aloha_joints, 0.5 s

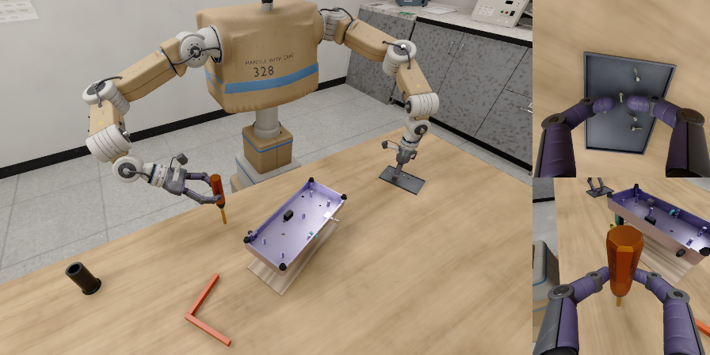R joints 8 74 -11 89 -60 39 119, 371 -374 173, 33 80 -50, 93 -38 0, 22, tips 0 -19 145, 0 19 146. L joints 80 21 -113 49 -63 9 61, 482 311 6, 0 0 -100, -49 87 -1, 12, tips 0 15 130, 0 -14 130. Torso joints 506. Base. Camera 911 -503 717, -65 35 -68, 49 87 -2
[1.404, 0.371, -1.968, 0.850, -1.093, 0.164, 1.066, 0.10, 0.000, 0.015, 0.130, 0.000, -0.014, 0.130, 0.136, 1.285, -0.187, 1.551, -1.046, 0.675, 2.072, 0.17, 0.000, -0.019, 0.145, 0.000, 0.019, 0.146, 0.506, 0.000, 0.000, 0.000]

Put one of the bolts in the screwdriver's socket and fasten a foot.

[1.388, 0.351, -1.981, 0.818, -1.081, 0.166, 1.053, 0.10, 0.000, 0.015, 0.130, 0.000, -0.015, 0.130, 0.135, 1.285, -0.185, 1.552, -1.046, 0.676, 2.073, 0.06, 0.000, 0.007, 0.133, 0.000, -0.020, 0.122, 0.506, 0.000, 0.000, 0.000]
